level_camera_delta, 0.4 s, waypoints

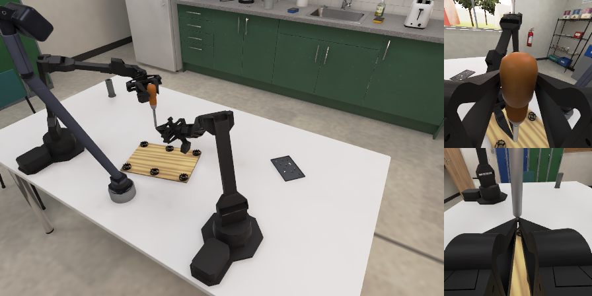R -282 735 1077, -87 25 42, 43 -1 90, 2. L -279 559 1075, 56 13 -82, -82 -2 -57, 37. Camera 1633, 0 62 79, 100 0 0

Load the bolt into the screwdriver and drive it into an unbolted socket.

R500499500500500501498 L501500503500472500495
